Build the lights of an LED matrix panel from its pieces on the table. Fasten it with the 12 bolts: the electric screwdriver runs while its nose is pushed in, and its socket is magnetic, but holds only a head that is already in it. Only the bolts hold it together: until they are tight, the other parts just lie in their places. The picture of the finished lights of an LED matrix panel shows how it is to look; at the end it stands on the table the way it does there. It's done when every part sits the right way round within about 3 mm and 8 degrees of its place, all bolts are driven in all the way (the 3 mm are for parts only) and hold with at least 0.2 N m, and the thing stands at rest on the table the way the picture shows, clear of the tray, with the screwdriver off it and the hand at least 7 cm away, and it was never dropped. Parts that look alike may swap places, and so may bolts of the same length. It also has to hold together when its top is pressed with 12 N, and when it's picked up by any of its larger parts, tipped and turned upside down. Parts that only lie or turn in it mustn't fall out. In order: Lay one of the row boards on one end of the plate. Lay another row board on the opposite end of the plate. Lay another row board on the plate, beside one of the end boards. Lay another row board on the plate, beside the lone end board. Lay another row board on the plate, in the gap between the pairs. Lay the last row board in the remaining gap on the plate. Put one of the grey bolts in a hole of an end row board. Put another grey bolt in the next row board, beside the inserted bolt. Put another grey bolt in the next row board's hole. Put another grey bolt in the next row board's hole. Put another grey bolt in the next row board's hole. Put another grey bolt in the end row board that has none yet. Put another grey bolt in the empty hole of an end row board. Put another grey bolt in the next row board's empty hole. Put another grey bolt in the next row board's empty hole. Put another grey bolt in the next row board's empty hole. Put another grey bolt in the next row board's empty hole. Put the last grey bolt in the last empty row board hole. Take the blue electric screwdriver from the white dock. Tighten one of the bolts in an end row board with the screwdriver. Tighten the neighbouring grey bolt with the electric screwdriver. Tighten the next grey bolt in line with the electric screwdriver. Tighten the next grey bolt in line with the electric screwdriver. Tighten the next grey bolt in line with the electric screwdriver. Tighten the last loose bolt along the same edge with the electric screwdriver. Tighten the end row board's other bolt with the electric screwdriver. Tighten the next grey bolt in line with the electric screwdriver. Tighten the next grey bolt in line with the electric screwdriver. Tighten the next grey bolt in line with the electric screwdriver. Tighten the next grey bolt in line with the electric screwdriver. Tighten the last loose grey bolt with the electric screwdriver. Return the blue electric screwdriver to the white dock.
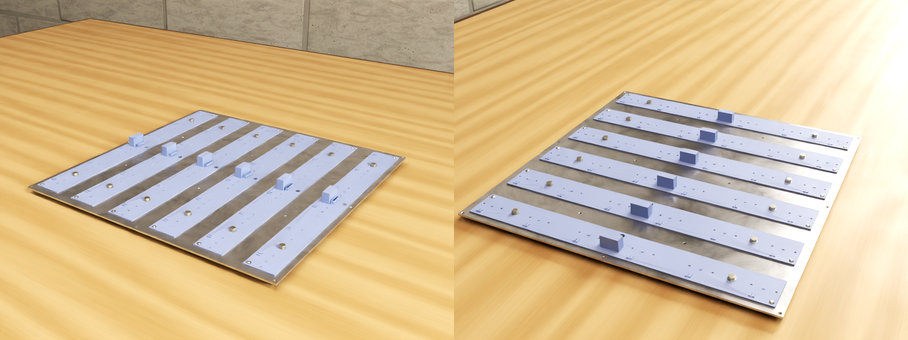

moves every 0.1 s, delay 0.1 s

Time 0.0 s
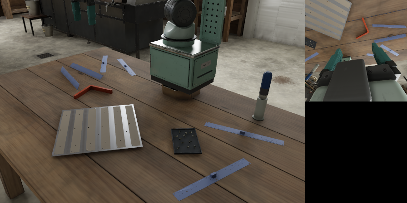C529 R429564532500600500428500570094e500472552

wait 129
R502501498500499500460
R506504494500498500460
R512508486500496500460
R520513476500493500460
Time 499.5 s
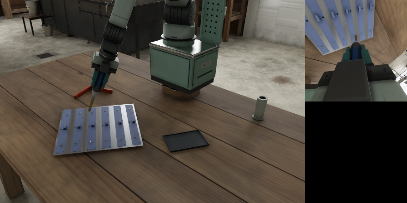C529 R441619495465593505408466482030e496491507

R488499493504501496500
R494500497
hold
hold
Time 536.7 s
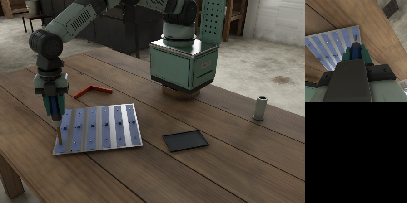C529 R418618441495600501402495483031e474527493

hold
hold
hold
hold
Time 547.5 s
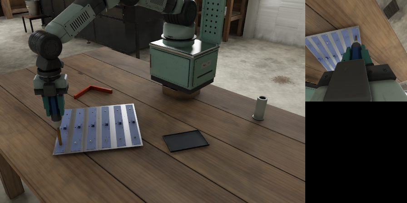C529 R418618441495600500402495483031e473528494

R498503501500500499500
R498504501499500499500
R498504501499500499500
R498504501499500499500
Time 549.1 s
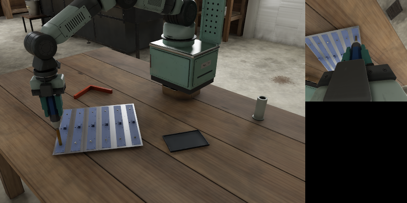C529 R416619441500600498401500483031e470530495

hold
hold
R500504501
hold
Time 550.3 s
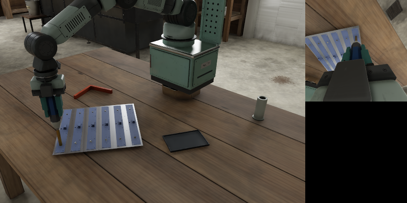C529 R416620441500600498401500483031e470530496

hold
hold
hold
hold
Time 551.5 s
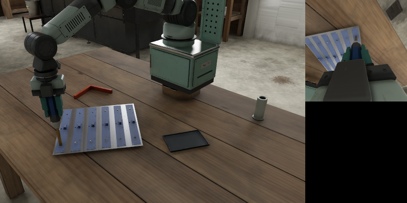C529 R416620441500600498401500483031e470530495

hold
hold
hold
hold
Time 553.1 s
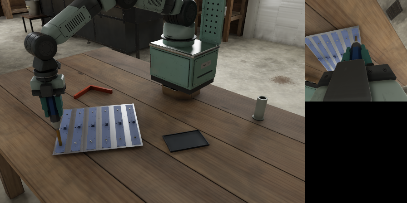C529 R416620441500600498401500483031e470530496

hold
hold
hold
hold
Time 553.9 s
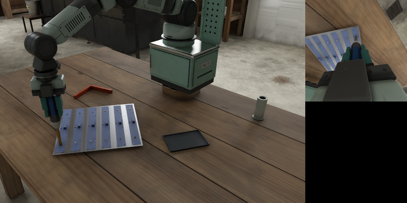C529 R416620441500600498401500483031e470530496

hold
hold
hold
R499502501500500500500
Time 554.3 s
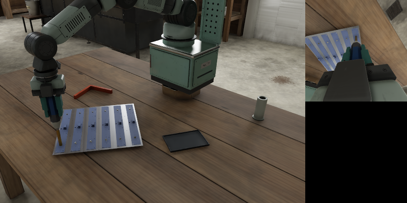C529 R416620441500600498401500483031e470530495

R498499503498500499500
R495498506496500497500
R492499510493500494500
R489501513491500492500
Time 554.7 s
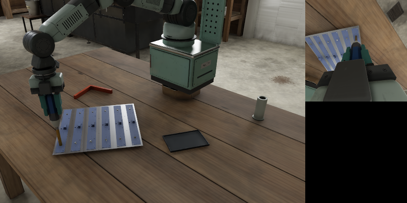C529 R415619444506599491402504483031e466529500

R487501514490500491500
R487502514490500491500
R486503514489500490500
R488503513490500491500
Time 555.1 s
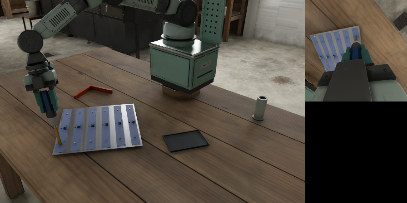C529 R409620450521594474403517481031e455532511

R491503511491500492500
R494502507493500495500
R497500504496500497500
R499496501
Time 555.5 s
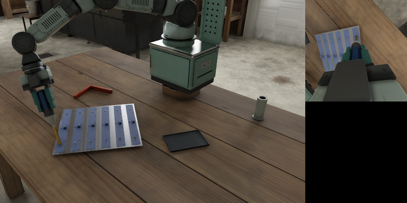C529 R407622453529589465405522479031e450537517

R499491500501500500500
R504489496505500502500
R511490492510499503500
R517492488514498504500
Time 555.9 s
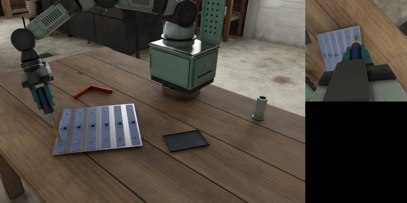C529 R408618452527591469405522480031e452535516

R519493485515498504500
R519495485514499504500
R515498488511499503500
R511499491508499502500
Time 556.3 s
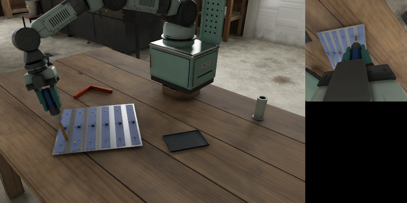C529 R416616445522597492404520482031e461535502

R506501495505499501500
R503500497
R501499499501500500500
R500499500
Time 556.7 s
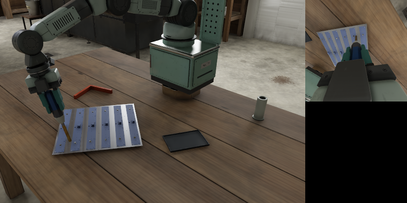C529 R418616444521598496404520483031e463537500

hold
hold
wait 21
R502499500
R506500500
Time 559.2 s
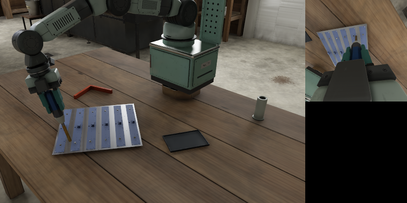C529 R418617444521598497404520483031e463538500

R508500501
R508501501e506488498
R506501501
R504501501
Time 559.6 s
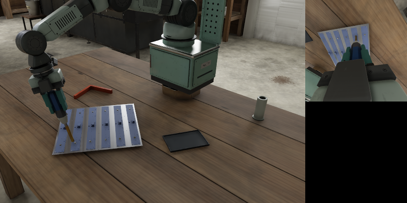C529 R421617444521598497404520483031e465533499

R501501500
R501501499
R500501500
R499500500
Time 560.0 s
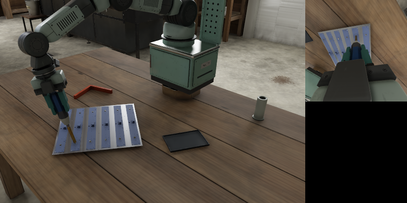C529 R422618444521598497404520483031e465533499

R497501502498500499500
R494502506495501496500
R494501506495501495500
R495501504498500497500
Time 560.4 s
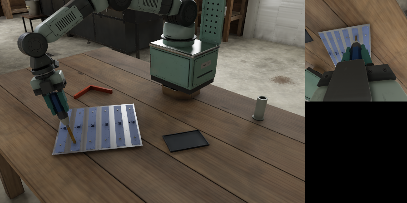C529 R420619446525596492404524483031e462534502

R496501501499500498500
R494501501499500496500
R495501501499500497500
R501501499500500501500
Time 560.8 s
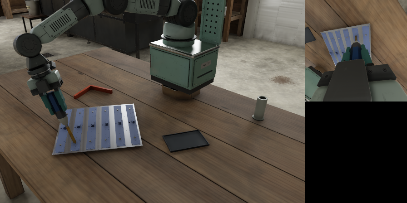C529 R419619447530595490406528482031e460539503

R504498499501500504500
R505497499501500505500
R505497499501500505500
R505497499501500505500
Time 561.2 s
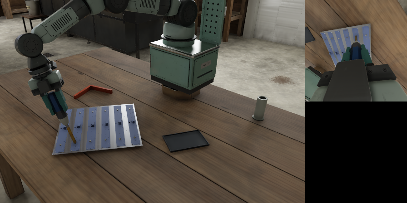C529 R420619446527596491405525482031e461535502

R505497499501500505500
R505497499501500505500
R506498499501500505500
R506498498502500505500
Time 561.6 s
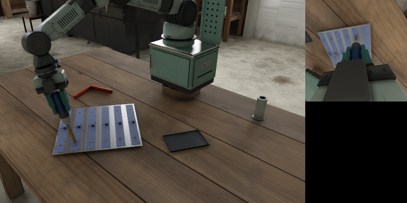C529 R422619446520598492403518482031e465528501

R506498498502500505500
R506498499501500504500
R505497499501500504500
R505498498501500504500
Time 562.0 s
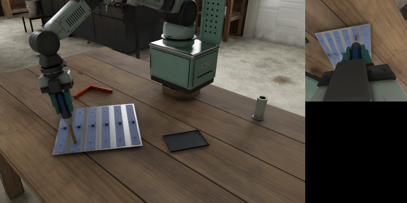C529 R425618445513599494402512483031e470524499

R504498498501500503500
R503499499501500502500
R502499499500500501500
hold
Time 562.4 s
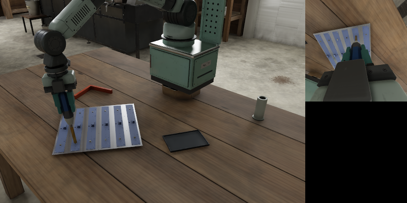C529 R427618444507600496402507483031e473521498

hold
hold
hold
hold
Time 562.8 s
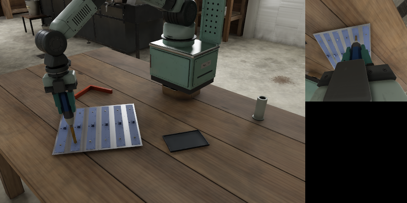C529 R427618444507600496402506483031e473521498

hold
hold
hold
hold
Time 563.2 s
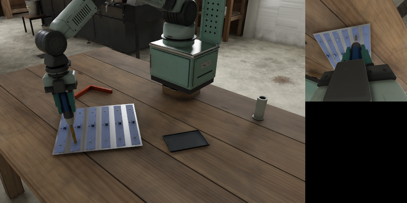C529 R427618444507600496402506483031e473521498

hold
hold
R501499500
R501500500499500500500
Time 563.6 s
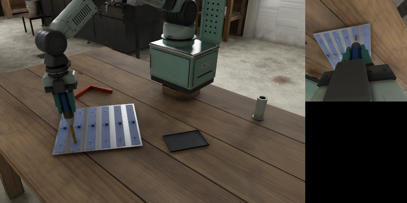C529 R427618444507600496402506483031e473521498

R502500499500500501500
R502501499500500501500
R502502500500500501500
R502503500500500501500
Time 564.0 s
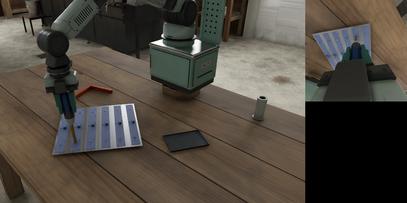C529 R428618444505600497402505483031e474520497

R503503499500500502500
R503504499
R502504499500500501500
R502504499500500501500
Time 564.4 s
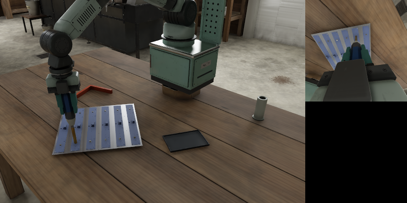C529 R428619444503600498401502483031e476519496

R502504500499500501500
R502504500
R502503500499500501500
hold
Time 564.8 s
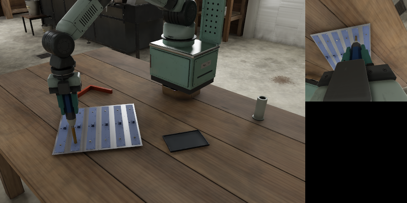C529 R429619444501600498401500483031e477519496

R501504499
R500504499
hold
R500504500
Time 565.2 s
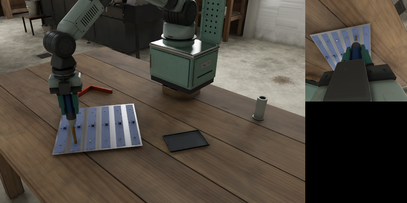C529 R429619444500600498401500483031e477518496

hold
hold
R500504500
hold
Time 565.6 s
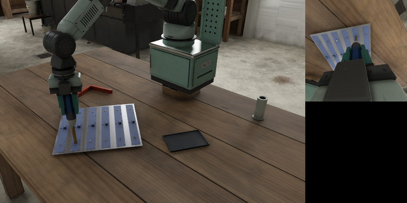C529 R429619444500600498401500483031e477518496

R500504499
R501504499
hold
hold
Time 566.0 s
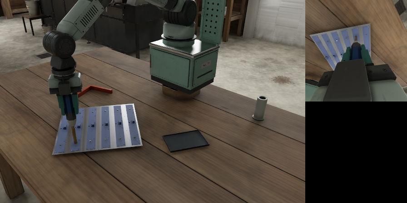C529 R429619444500600498401500483031e477519496

hold
R500504500
hold
hold
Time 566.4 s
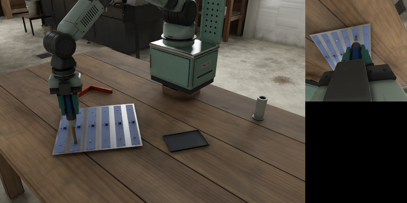C529 R429619444500600498401500483031e477518496

R501504499
hold
hold
hold
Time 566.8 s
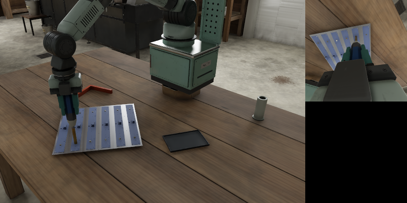C529 R429619444500600498401500483031e477519496

hold
hold
hold
hold
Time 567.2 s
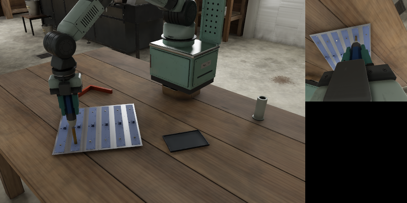C529 R429619444500600498401500483031e477519496

hold
hold
R500504500499501499500
hold
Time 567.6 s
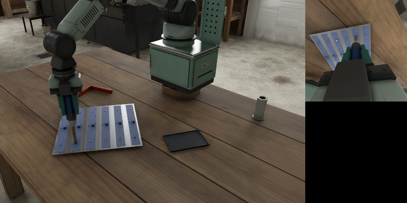C529 R429619444500600498402500483031e477519496

R501505500
hold
hold
hold
